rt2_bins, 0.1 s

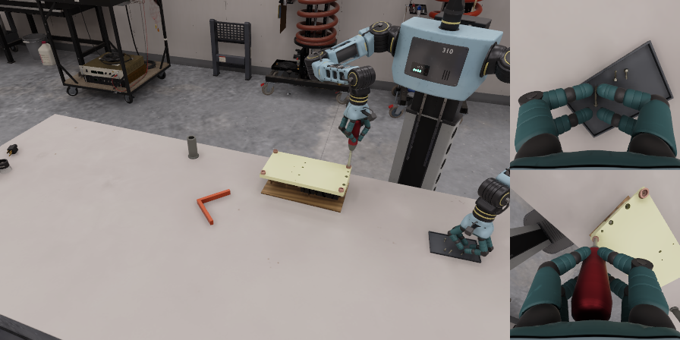R 446 -112 229, -1 3 -100, 91 -42 -2, 8, tips 19 -13 129, 19 11 128, -19 9 128, -19 -11 128. L 509 348 16, 19 -3 -98, -17 -99 0, 4, tips 19 10 109, 19 -10 109, -19 -11 109, -19 10 109. Base. Camera 1558 374 929, -62 -52 -59, -65 76 0

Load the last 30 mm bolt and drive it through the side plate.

0 128 128 128 128 128 128 255 128 128 128 128 128 128 128 128 128 128 128 128 128 128 128 128 128 128 247 128 128 128 128 128 128 128 128 128 128 128 128 128 128 128
